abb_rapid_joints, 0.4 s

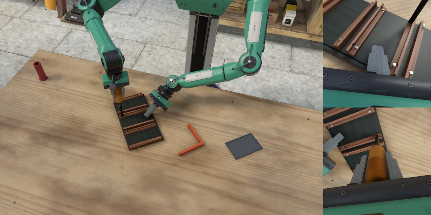R joints 66 39 -73 83 -109 88 12, 659 -248 184, 1 1 -100, 50 -86 0, 33. L joints 50 10 -98 77 -14 -41 -94, 615 -129 30, 72 -46 -51, -54 -84 0, 0. Torso joints 736. Base. Camera 1411 192 1122, -61 -19 -77, -30 95 0
T_ROB_R: MoveAbsJ [65.7,38.5,-73.4,83.3,-108.8,88.0,11.9], vmax, fine, tool0;
T_ROB_R: g_MoveTo 32.6;
T_ROB_L: MoveAbsJ [49.7,9.7,-97.7,77.1,-14.1,-41.3,-93.6], vmax, fine, tool0;
T_ROB_L: g_MoveTo 0.0;
Set_torso [736.2];
Set_base [0.0,0.0,0.0];

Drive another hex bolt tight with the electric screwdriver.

T_ROB_R: MoveAbsJ [65.5,38.2,-73.7,82.7,-108.9,88.0,11.8], vmax, fine, tool0;
T_ROB_R: g_MoveTo 23.0;
T_ROB_L: MoveAbsJ [49.7,9.3,-98.3,76.0,-12.6,-40.9,-94.1], vmax, fine, tool0;
T_ROB_L: g_MoveTo 3.1;
Set_torso [735.2];
